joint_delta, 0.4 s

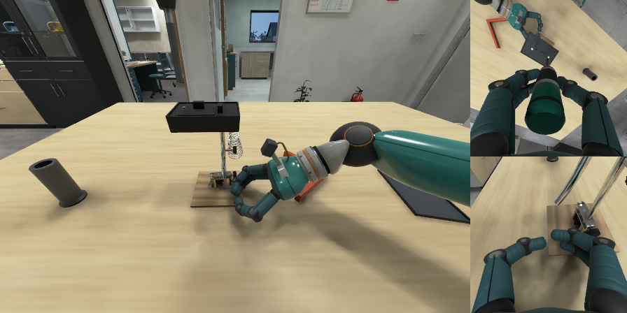R joints 38 37 -44 93 93 -51 28, 412 2 24, -1 83 -56, 100 1 0, 13, tips 0 -12 129, 12 11 131, -12 25 139. L joints 112 49 -69 86 110 -103 6, 466 88 380, -3 -1 -100, -51 86 1, 22, tips 0 19 144, 12 -20 146, -12 -20 145. Torso joints 475. Base. Head 0 35. Camera 196 0 284, 82 0 -58, 0 -100 0

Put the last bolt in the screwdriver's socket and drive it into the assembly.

R472588560529570445457494t500501500i500500500m500487492 L505495502489503494497485t500476489i500520493m500520492 B500500500
